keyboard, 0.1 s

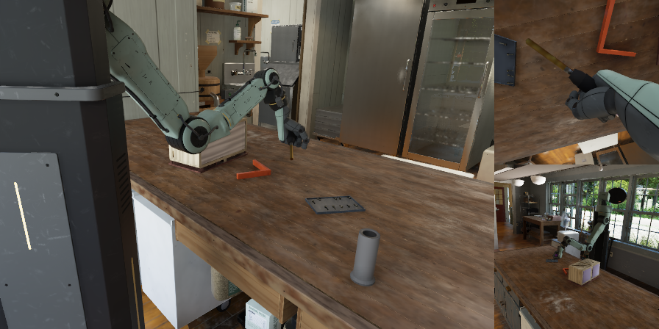R 230 286 1114, 92 38 -2, -36 89 27, 0, tips 44 76 123, 27 49 79, 7 48 78, -13 45 72. Base. Camera 425, 1 32 95, 100 -2 0

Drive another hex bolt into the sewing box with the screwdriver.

> d8 f12 s9 q3 j2
